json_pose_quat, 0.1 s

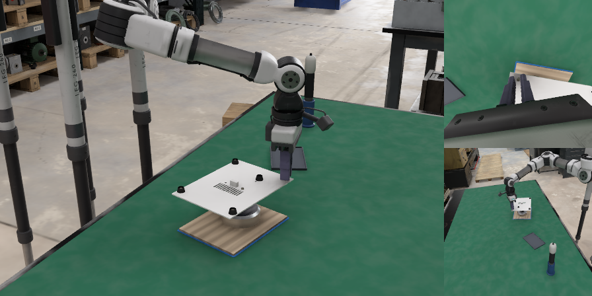R 750 -182 117, 1 0 -100, 19 -98 0, 12. Base. Camera 1153 -1236 670, -43 81 -40, 88 47 -1
{"arm": {"position": [0.750, -0.182, 0.117], "rotation": [0.002, -0.995, -0.097, -0.004], "gripper": 0.012}, "base": [0.000, 0.000, 0.000]}

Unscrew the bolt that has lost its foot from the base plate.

{"arm": {"position": [0.750, -0.183, 0.117], "rotation": [0.001, -0.987, 0.159, -0.004]}}
